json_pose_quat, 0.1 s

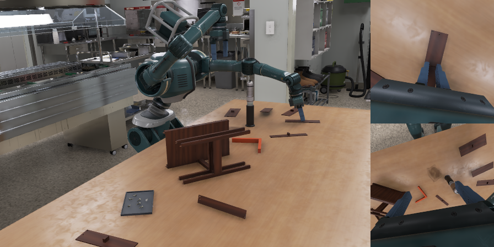R 347 -60 369, 0 0 -100, 0 100 0, 110. L 680 210 20, 25 8 -97, 28 -96 0, 17. Base. Camera 1156 -1687 595, -51 81 -29, 85 52 -5
{"right": {"position": [0.347, -0.060, 0.369], "rotation": [0.000, 0.001, 1.000, 0.001], "gripper": 0.110}, "left": {"position": [0.680, 0.210, 0.020], "rotation": [0.021, -0.981, -0.141, -0.131], "gripper": 0.017}, "base": [0.000, 0.000, 0.000]}

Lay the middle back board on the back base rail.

{"right": {"position": [0.347, -0.061, 0.368], "rotation": [0.000, 0.005, 1.000, 0.001], "gripper": 0.070}, "left": {"position": [0.680, 0.210, 0.021], "rotation": [0.021, -0.981, -0.142, -0.131], "gripper": 0.000}}
